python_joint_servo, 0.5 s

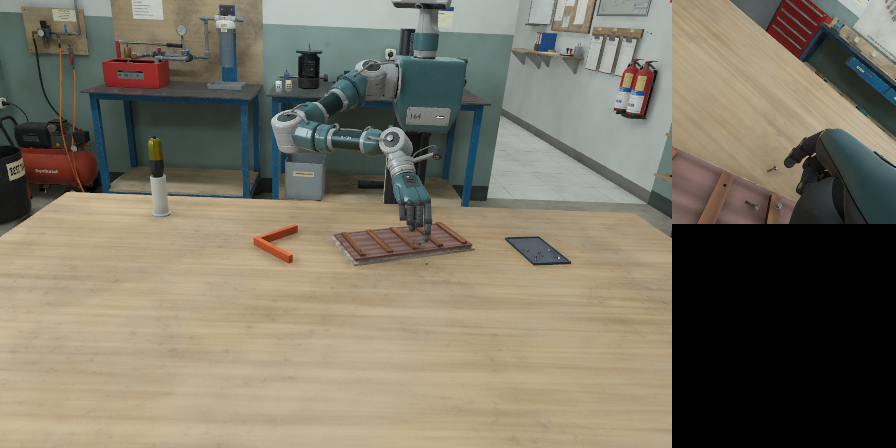R joints 61 45 -72 110 36 -62 57, 582 -69 56, 13 10 -99, 97 20 14, 49, tips 15 4 124, 15 91 125, 6 44 74, -9 40 66, -22 39 59. Torso joints 598. Base. Camera 1688 -298 527, -92 3 -38, 1 100 4
arm.servo_j([1.058, 0.784, -1.250, 1.912, 0.623, -1.086, 1.000])
arm.gripper.move(0.049)
arm.move_thumb(0.015, 0.004, 0.124)
arm.move_index(0.015, 0.091, 0.125)
arm.move_middle(0.006, 0.044, 0.074)
arm.move_ring(-0.009, 0.040, 0.066)
arm.move_little(-0.022, 0.039, 0.059)
torso.move(0.598)
base.move(0.000, 0.000, 0.000)

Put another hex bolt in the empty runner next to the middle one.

arm.servo_j([1.022, 0.781, -1.240, 1.855, 0.711, -1.051, 1.001])
arm.gripper.move(0.019)
arm.move_thumb(0.017, 0.025, 0.107)
arm.move_index(0.017, 0.069, 0.108)
arm.move_ring(-0.010, 0.040, 0.066)
arm.move_little(-0.021, 0.039, 0.059)
